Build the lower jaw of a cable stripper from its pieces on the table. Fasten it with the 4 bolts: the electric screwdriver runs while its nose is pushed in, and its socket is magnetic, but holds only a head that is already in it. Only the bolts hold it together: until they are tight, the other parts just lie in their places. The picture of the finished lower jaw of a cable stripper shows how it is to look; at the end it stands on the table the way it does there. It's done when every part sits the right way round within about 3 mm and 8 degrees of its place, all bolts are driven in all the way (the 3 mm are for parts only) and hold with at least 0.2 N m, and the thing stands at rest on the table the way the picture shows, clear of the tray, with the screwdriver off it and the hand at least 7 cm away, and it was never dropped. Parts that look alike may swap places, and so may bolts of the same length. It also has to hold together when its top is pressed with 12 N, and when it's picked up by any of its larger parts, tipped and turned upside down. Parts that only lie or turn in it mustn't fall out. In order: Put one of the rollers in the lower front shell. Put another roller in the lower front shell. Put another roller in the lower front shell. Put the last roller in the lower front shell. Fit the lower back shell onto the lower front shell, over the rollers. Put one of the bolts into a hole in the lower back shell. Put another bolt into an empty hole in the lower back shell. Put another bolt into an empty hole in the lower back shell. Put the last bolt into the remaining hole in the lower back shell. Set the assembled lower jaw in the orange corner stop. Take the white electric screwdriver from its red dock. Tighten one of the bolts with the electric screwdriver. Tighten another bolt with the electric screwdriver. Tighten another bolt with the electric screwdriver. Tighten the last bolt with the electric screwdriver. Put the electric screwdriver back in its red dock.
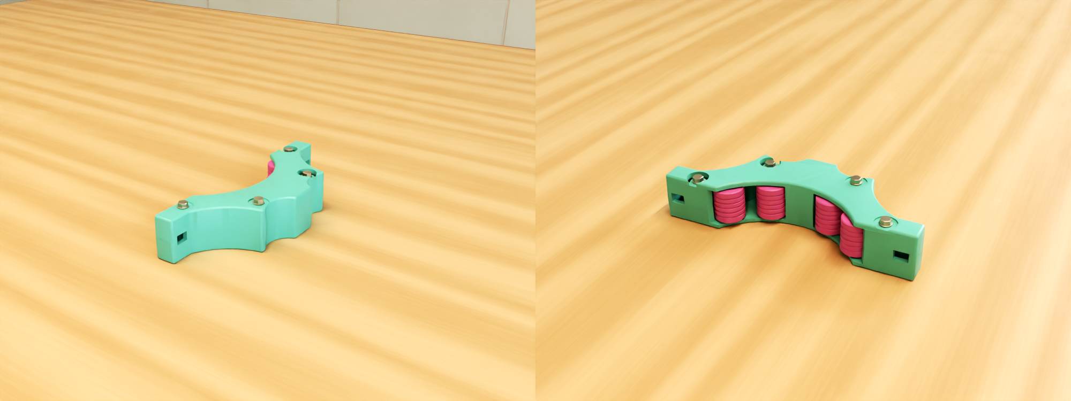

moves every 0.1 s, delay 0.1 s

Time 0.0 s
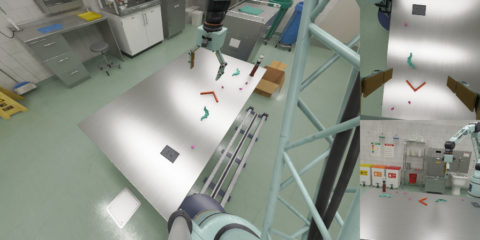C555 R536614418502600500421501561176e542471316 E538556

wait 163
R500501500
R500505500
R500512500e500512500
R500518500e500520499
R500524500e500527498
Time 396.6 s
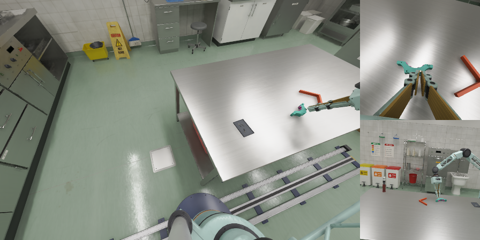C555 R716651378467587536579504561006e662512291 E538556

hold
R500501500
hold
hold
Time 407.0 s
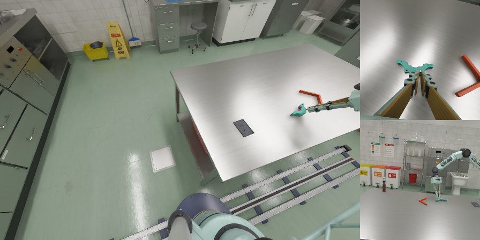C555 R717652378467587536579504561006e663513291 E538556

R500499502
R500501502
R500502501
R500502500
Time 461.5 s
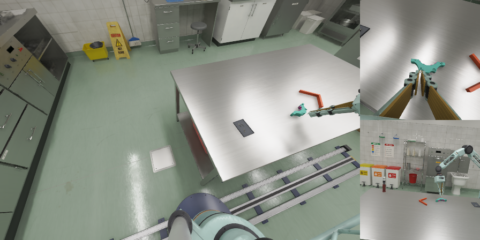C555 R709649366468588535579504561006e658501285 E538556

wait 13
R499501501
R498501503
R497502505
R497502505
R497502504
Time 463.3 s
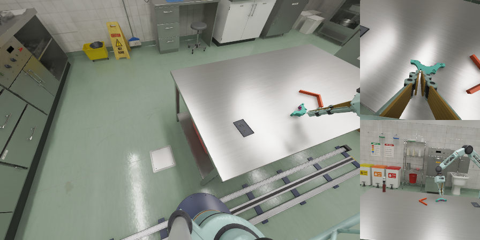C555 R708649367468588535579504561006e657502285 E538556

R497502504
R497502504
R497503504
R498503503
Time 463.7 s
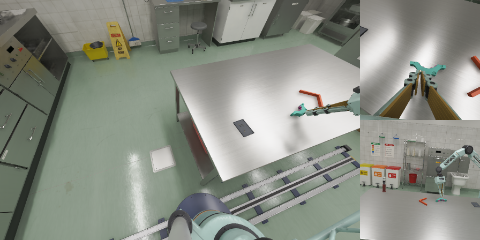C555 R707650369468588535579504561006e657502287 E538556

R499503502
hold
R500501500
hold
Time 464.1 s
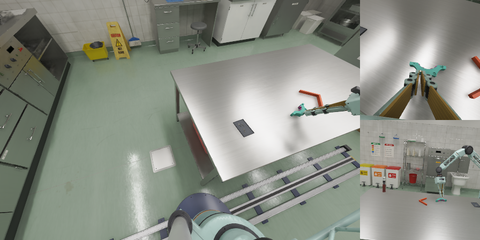C555 R706651370468588535579504561006e657503287 E538556

R500501499
R500501499
R500501500
hold
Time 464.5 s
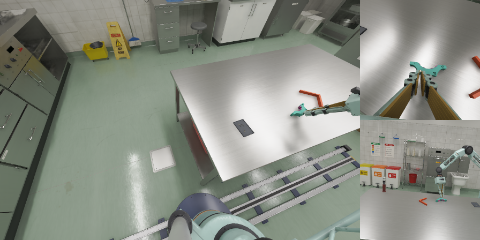C555 R706651370468588535579504561006e657503287 E538556

R500501500
hold
R500501500
hold
hold
R500502500
hold
R500500500
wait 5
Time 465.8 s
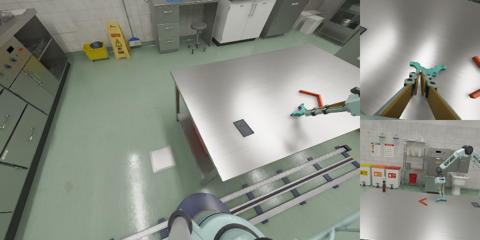C555 R706652370468588535579504561006e657503287 E538556

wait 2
R500499500
hold
R500499500
hold
R500501500
R500503500
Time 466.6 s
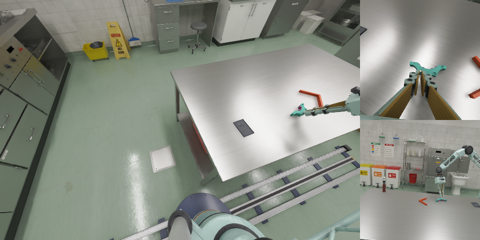C555 R706651370468588535579504561006e657503287 E538556

hold
hold
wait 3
R500500501
R500499501
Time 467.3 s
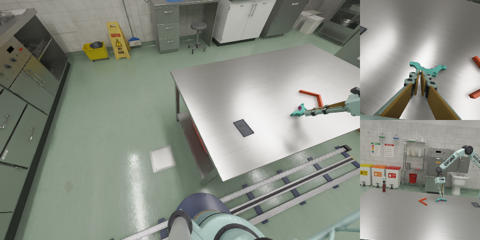C555 R706652370468588535579504561006e657503287 E538556

R500498500
R500499500
R500501500
R500503500
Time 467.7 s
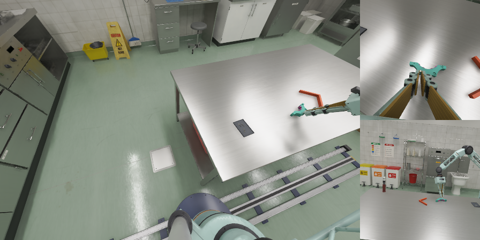C555 R706651370468588535579504561006e657503287 E538556

hold
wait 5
R500500500
R500499500
R501499500
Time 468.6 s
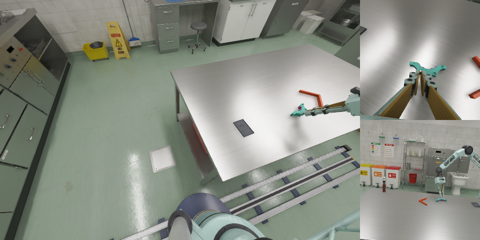C555 R706652370468588535579504561006e657503287 E538556

hold
R500501500
R500502500
R500502500
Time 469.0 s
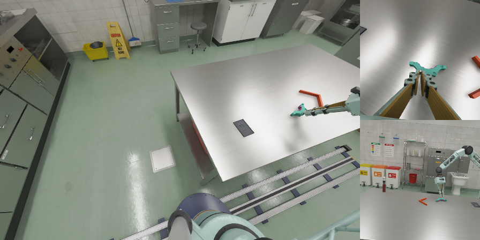C555 R706652370468588535579504561006e657503287 E538556

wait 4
R500500500
R500499500
hold
R500499500
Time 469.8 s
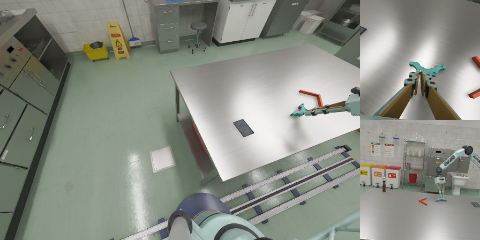C555 R706652370468588535579504561006e657503287 E538556

R500500499
R500502499
R500503500
hold
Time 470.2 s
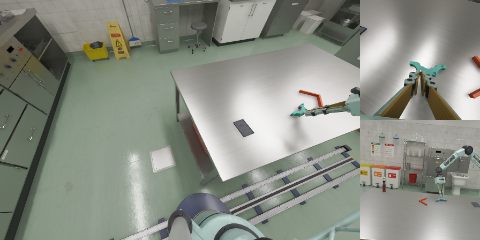C555 R706652370468588535579504561006e657503287 E538556

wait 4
R500500500
R500499500
R499498500
R498499501
R499501501
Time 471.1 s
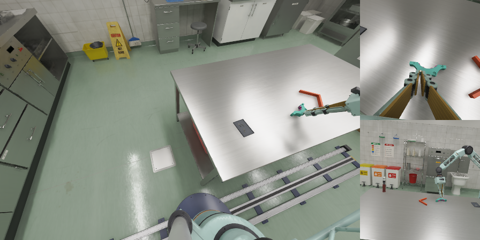C555 R706651370468588535579504561006e657503287 E538556

R500503500
hold
hold
hold
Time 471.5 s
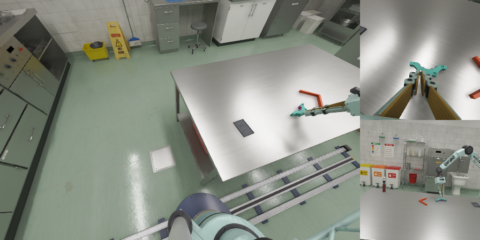C555 R706652370468588535579504561006e657503287 E538556

hold
hold
hold
hold
R500502500
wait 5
R500500500
R500499500
hold
R501499500
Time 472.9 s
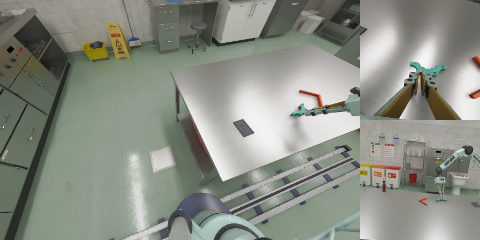C555 R706652370468588535579504561006e657503287 E538556

R501501500
R501502500
R500502500
hold
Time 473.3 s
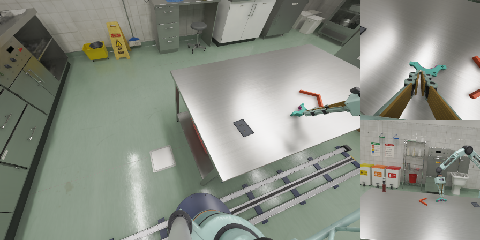C555 R706652370468588535579504561006e657503287 E538556

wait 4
R500500500
R500499500
hold
R500500499
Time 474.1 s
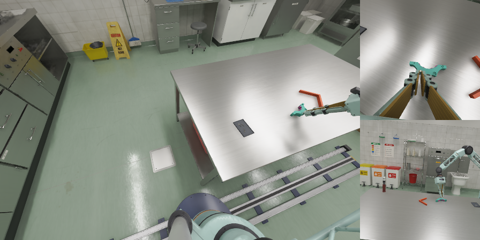C555 R706652370468588535579504561006e657503287 E538556

R500502499
hold
R500502500
hold
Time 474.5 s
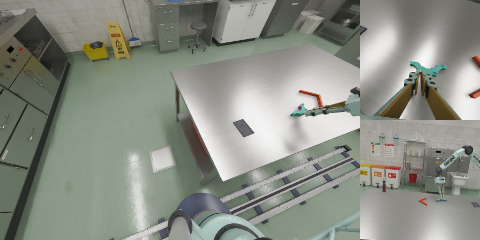C555 R706652370468588535579504561006e657503287 E538556

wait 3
R500501500
R500499500
R500499501
R499499502
R499501502
R500502500
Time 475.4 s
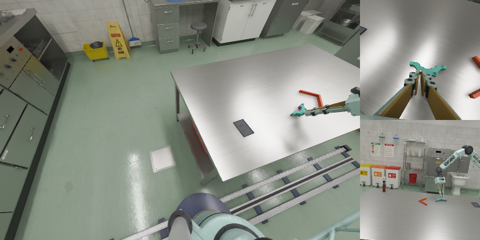C555 R706652370468588535579504561006e657503287 E538556

R500502500
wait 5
R500500500
R500499500
hold
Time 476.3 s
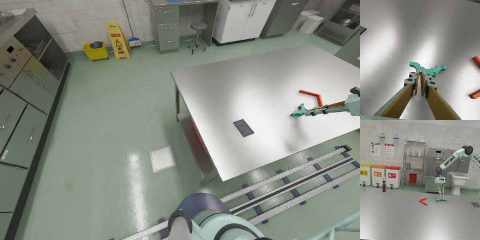C555 R706652370468588535579504561006e657503288 E538556

hold
R501501500
R501502500
hold
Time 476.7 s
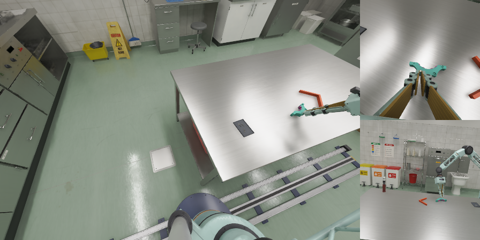C555 R706652370468588535579504561006e657503288 E538556

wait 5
R500499500
hold
R499499499
R499501498
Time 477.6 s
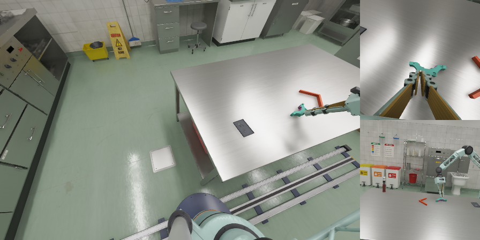C555 R706652370468588535579504561006e657503288 E538556

R499502499
R500502500
hold
hold
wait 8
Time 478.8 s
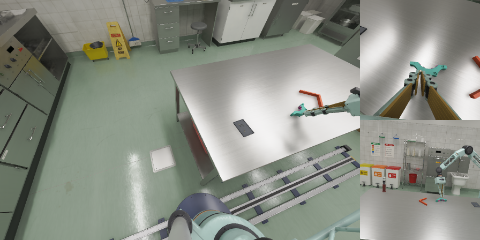C555 R706652370468588535579504561006e657503287 E538556

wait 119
R500501500
R500500500
R500499501
hold
hold
hold
R501501501
hold
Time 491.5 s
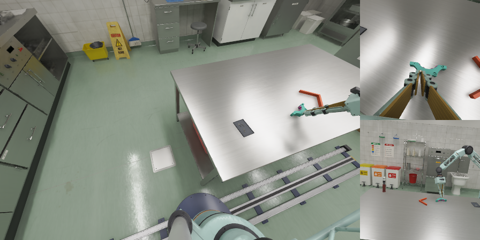C555 R706652370468588535579504561006e657503287 E538556

R500502500
hold
R500501499
hold
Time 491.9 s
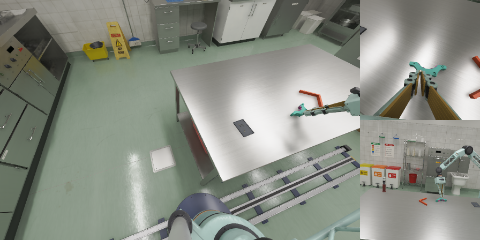C555 R706652370468588535579504561006e657503288 E538556

R500501500
R500501501
hold
R499502500
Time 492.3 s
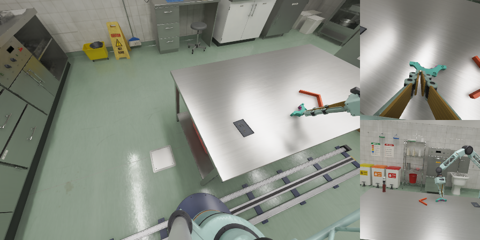C555 R706652370468588535579504561006e657503288 E538556

hold
hold
R500501500
hold
R501501500
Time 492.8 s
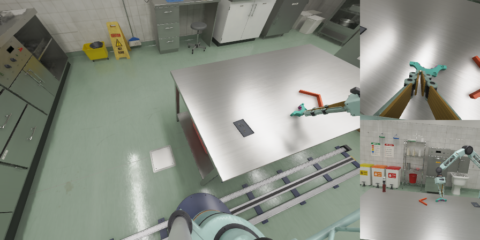C555 R706652370468588535579504561006e657503287 E538556

hold
hold
R500502500
hold
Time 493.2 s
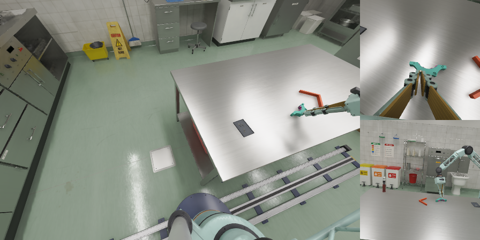C555 R706652370468588535579504561006e657503288 E538556

hold
R499502500
hold
hold
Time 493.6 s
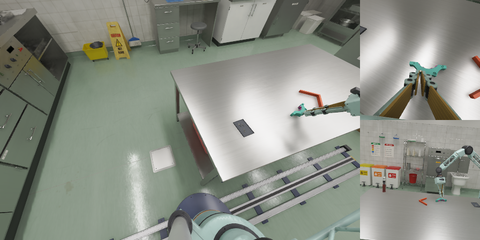C555 R706652370468588536579504561006e657503288 E538556

hold
hold
hold
R500500500
R500499500
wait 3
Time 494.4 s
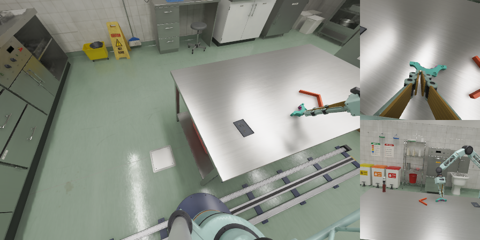C555 R706652370468588535579504561006e657503287 E538556

hold
R500501500
R501502500
hold
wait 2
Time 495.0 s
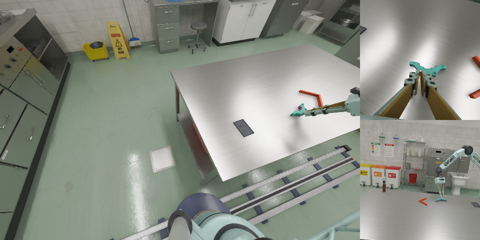C555 R706652370468588535579504561006e657503288 E538556

hold
R500501501
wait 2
R499501500
R499501499
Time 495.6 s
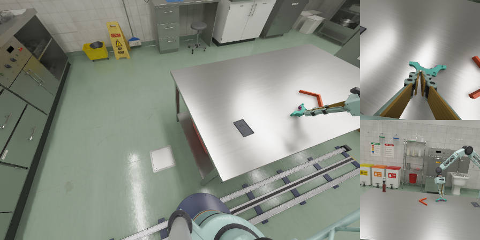C555 R706652370468588535579504561006e657503288 E538556

hold
hold
R501501500
hold
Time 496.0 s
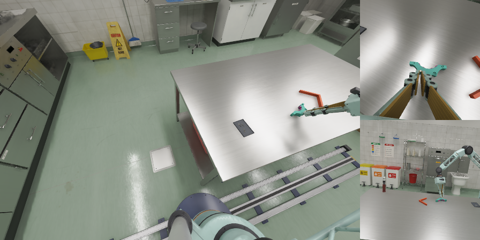C555 R706652370468588535579504561006e657503287 E538556

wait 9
R500500500
R500499500
R500499501
R499499501
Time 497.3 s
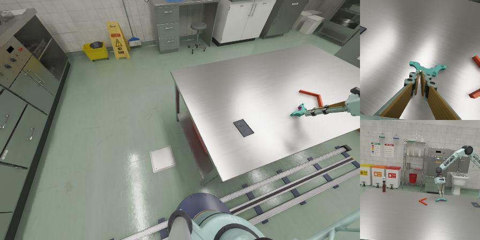C555 R706652370468588535579504561006e657503287 E538556

R499500501
R500501500
R500502500
hold
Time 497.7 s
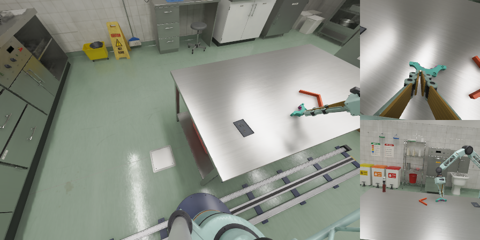C555 R706652370468588535579504561006e657503288 E538556

R500501500
R501502500
hold
hold
hold
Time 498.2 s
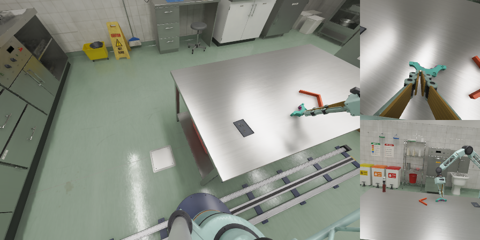C555 R706652370468588535579504561006e657503288 E538556

R499502501
hold
R499502500
hold
R499501499
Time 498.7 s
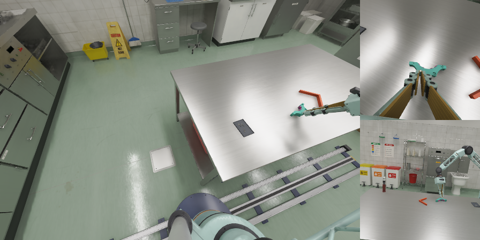C555 R706652370468588535579504561006e657503288 E538556

R500501499
hold
R501501501
hold
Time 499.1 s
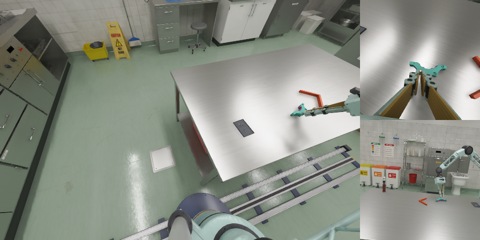C555 R706652370468588535579504561006e657503288 E538556

hold
hold
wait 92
R499496500499500500500
R499489500
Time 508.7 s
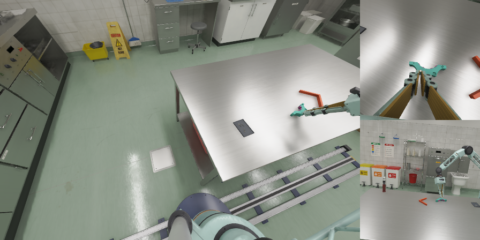C555 R706652370468588535579504561006e657503288 E538556

R495481500496500498500
R489477498493501496500
R476477497489502494500
R466481494487502493500
